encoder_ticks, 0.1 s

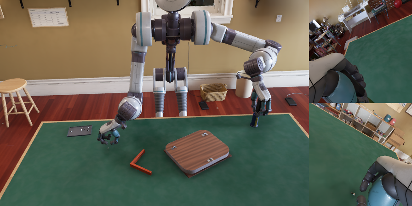R joints 37 7 3 105 -35 -113 77, 626 -411 784, 3 -2 -100, -11 -99 2, 2, tips 24 42 133, 27 74 135, 9 54 92. L joints 34 72 -14 126 42 -80 63, 602 442 966, 0 0 -100, -92 -39 0, 22, tips 25 -37 153, 33 -79 154, 8 -80 154. Torso joints 475. Base. Camera 1793 -144 1795, -85 0 -53, 2 100 -3
2464,2133,2083,3240,1652,759,2923,2,24,42,133,27,74,135,9,54,92,2435,2872,1890,3484,2522,1138,2761,22,25,-37,153,33,-79,154,8,-80,154,475,0,0,2048

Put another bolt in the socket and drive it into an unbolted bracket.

2466,2114,2100,3229,1634,778,2984,2,24,42,133,27,74,135,9,54,92,2435,2873,1891,3485,2522,1137,2761,7,25,-64,143,32,-66,150,8,-67,149,475,0,0,2048
